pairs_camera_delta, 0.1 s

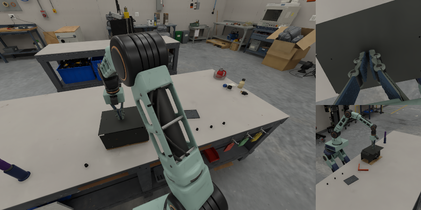R -224 67 710, 0 76 65, 97 -15 17, 7. Base. Camera 691, 0 -76 -65

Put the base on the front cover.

position x=+0 y=+0 z=+0 rotation rx=+0.0 ry=+0.0 rz=+0.1 grip=-7 | base forward=+0 left=+0 turn_left=+0.0
